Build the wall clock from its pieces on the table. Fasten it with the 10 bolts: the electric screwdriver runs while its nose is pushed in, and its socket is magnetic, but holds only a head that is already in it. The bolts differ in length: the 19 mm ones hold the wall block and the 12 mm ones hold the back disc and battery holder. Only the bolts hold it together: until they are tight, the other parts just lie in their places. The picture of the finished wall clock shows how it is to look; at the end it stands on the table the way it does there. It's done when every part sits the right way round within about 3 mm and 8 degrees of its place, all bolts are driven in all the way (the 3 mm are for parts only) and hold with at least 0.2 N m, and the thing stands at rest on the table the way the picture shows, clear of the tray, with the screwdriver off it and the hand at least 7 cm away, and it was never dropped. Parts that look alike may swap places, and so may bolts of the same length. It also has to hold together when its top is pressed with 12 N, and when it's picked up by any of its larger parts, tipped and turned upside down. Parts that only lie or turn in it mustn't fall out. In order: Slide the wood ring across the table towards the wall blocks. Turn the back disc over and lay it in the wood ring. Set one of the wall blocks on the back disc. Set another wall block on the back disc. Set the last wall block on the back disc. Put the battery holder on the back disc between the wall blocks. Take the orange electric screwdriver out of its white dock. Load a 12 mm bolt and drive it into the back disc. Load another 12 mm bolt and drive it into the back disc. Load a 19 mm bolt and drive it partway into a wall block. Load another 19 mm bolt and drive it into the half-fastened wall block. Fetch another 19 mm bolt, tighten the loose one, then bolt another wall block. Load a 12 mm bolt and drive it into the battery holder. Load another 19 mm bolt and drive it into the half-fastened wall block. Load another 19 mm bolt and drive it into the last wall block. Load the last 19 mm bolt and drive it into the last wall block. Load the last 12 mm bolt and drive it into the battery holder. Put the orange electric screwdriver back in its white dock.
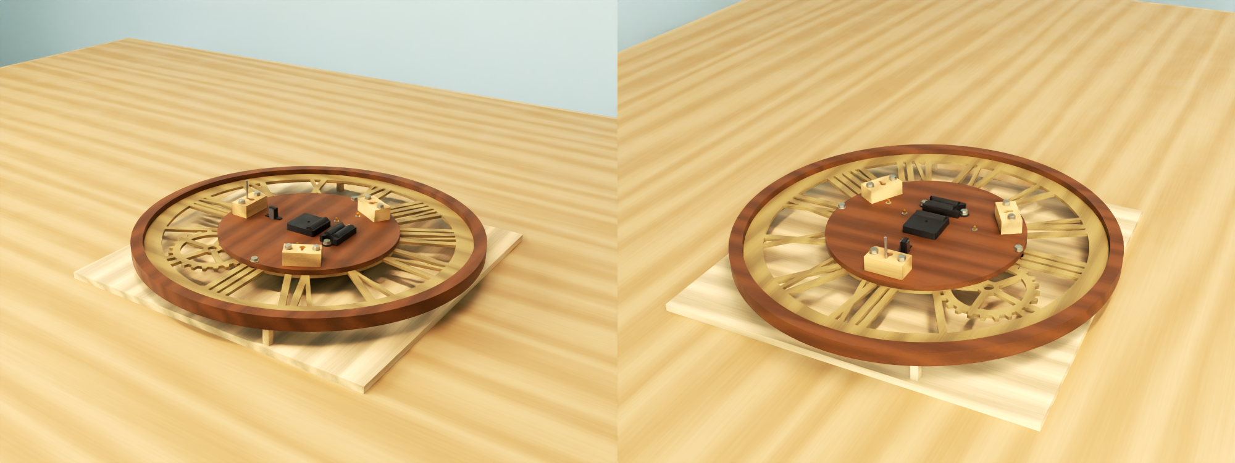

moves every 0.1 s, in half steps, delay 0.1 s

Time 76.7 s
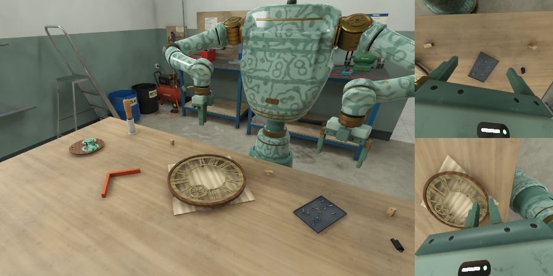C528 R487595463500600499534501594021e453531528 L604603402500600500571500430110e675537414

R447434521
R453444517
R466460511
R478474507
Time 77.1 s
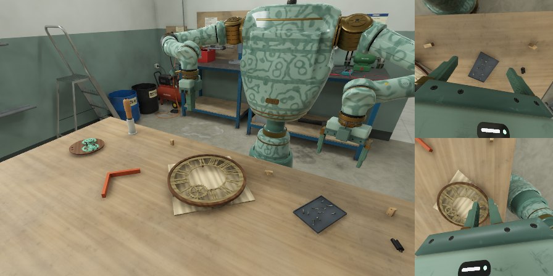C528 R477583466500600499534501594021e451525534 L604603402500600500571500430110e675537414

R491488504
hold
hold
hold
hold
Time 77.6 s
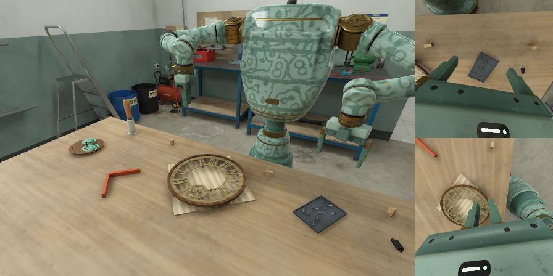C528 R474580467500600500534500594021e451523536 L604603401500600500571500430110e675537414

R500498500
L501498502
R501498502
R501498502e497510499 L500498500e502510496
L500498500
R500498500e494518499 Le504518492
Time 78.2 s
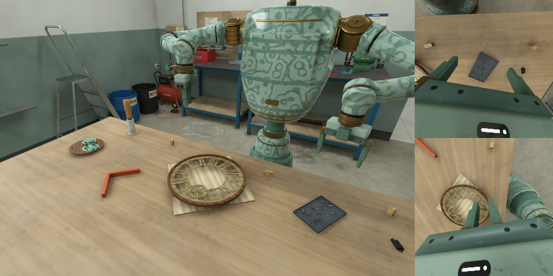C528 R474580468499600500534500594021e451523536 L604603402500600500571500430110e675537414

Re493520497 Le504520492
Re492524496 Le505524489
Re492522496 Le503522491
Re494524494 Le503522491
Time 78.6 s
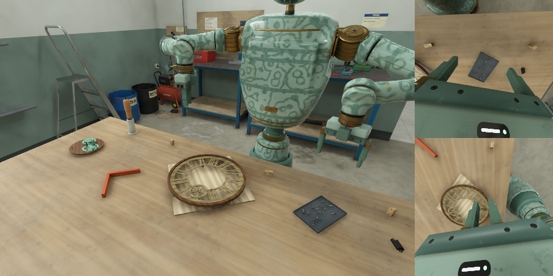C528 R474579467499600500534500594021e449528536 L604603402500600500571500430110e676541413

Re494524494 Le503524491
Re494524494 Le502524492
Re493524493 Le501524490
Re493522493 Le501524490
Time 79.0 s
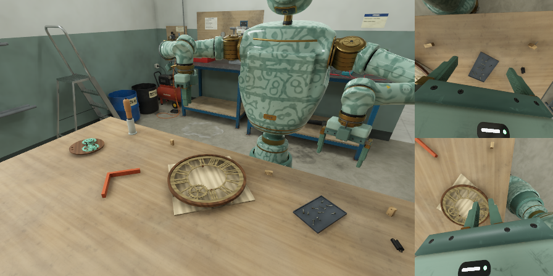C528 R474579467499600500534501594021e448533535 L604603402499600499571500430110e676547411

Re493522493 Le501522490
R500500500 Le501520490
hold
Re497512495 L500502500e498516494
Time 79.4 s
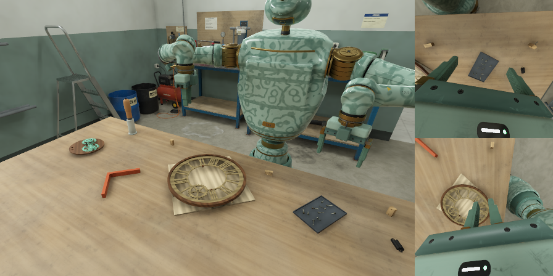C528 R474580467499600500534500594021e447538533 L604603402499600500571500430110e677551409

R501500502
hold
hold
hold
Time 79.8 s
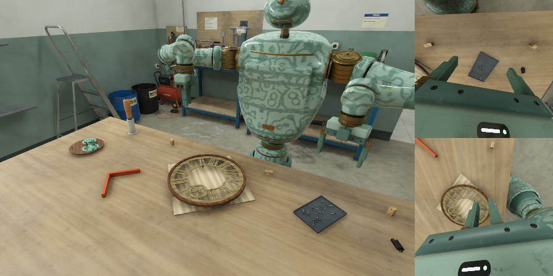C528 R474579467499600500534500594021e446539532 L604603401500600500571500430110e676553408

hold
hold
hold
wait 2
B500497500
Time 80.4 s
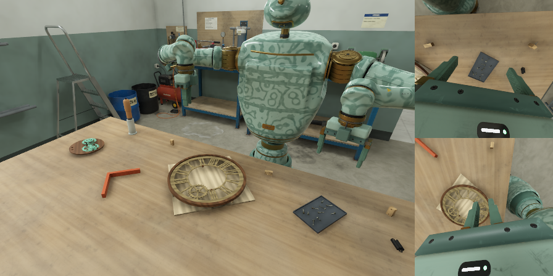C528 R474580467499600500534500594021e446539532 L604603402500600500571500430110e676553408

B500492500
B500485500
B500479500
B500472500
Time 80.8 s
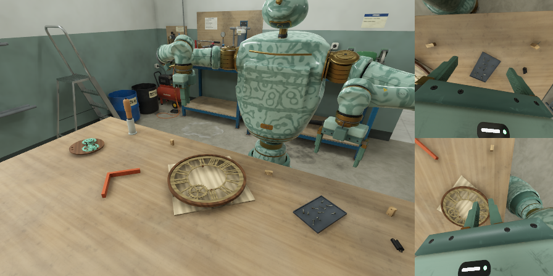C528 R471579470499600500534500594021e441539535 L600603404500600500571500430110e671553411

B500466500
B500461500
B500455499
B500450499
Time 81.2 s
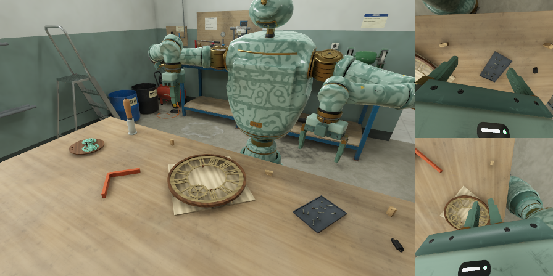C528 R459579476499600500534500594021e431539541 L589603410500600500571500430110e661553417

B500447500
B500444500
B500441499
B500439499
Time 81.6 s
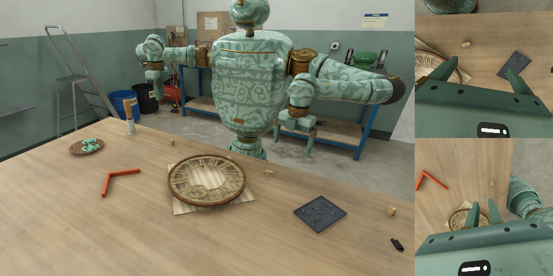C528 R436579489499600500534500594021e405539556 L566603423500600500571500430110e635553431

B500439500
R500500500 B500439500
B500439499
B500441499
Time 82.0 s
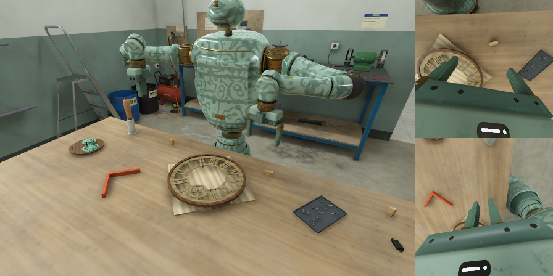C528 R416580501499600500534500594021e388539566 L545603435500600500571500430110e618553441

B500443500
B500446500
B500450500
B500454499
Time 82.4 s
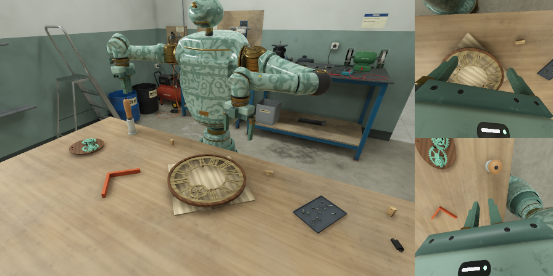C528 R392580515500600500534500594021e362540581 L521603449500600500571500429110e591553456

B500459499
B500464500
B500470500
B500477500
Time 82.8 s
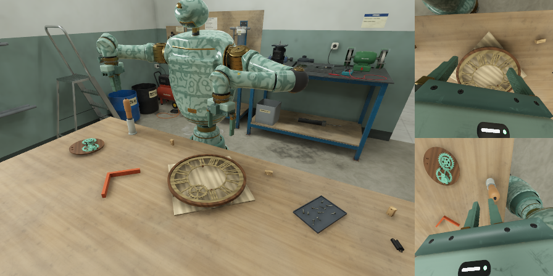C528 R377580524500600500534500594021e348540590 L506603457500600500571500429110e578553464

B500483500
B500490500
hold
hold
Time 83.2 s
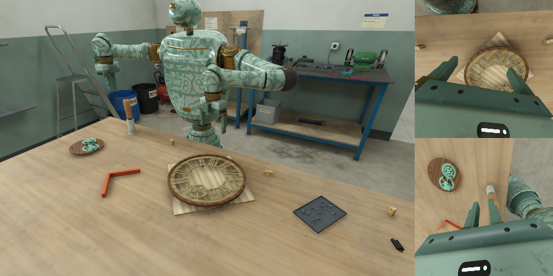C528 R371580527500600500534500594021e344540592 L501603460500600500571500429110e573553466

hold
hold
hold
hold
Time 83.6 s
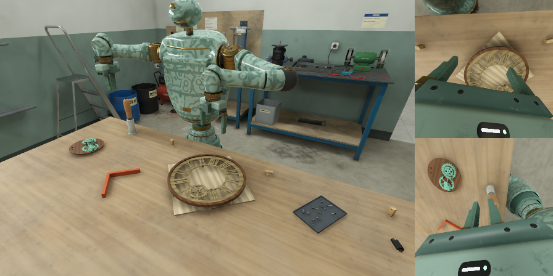C528 R372580527499600500534500594021e344540592 L501603460500600500571500429110e573553466

hold
hold
hold
hold
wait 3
